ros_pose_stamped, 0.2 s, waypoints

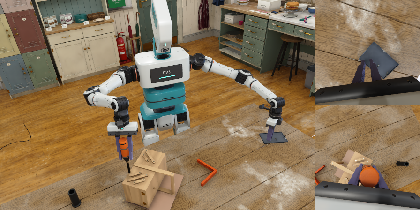R 612 -340 1048, 26 -8 -96, -31 -95 0, 37. L 474 552 795, 0 0 -100, -61 80 0, 18. Base. Camera 1455 -338 1854, -82 16 -55, 25 97 -8
right_pose: {position: {x: 0.6118, y: -0.3403, z: 1.0476}, orientation: {x: 0.978, y: -0.156, z: 0.135, w: 0.020}}
right_gripper: {position: 0.0367}
left_pose: {position: {x: 0.4741, y: 0.5523, z: 0.7948}, orientation: {x: 0.320, y: -0.947, z: 0.001, w: 0.000}}
left_gripper: {position: 0.0178}
base: {forward: 0.0000, left: 0.0000, turn_left: 0.000}

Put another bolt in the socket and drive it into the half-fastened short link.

right_pose: {position: {x: 0.6114, y: -0.3401, z: 1.0490}, orientation: {x: 0.978, y: -0.156, z: 0.135, w: 0.020}}
right_gripper: {position: 0.0004}
left_pose: {position: {x: 0.4739, y: 0.5524, z: 0.7949}, orientation: {x: 0.320, y: -0.947, z: 0.002, w: 0.000}}
base: {forward: -0.0001, left: 0.0000, turn_left: 0.000}
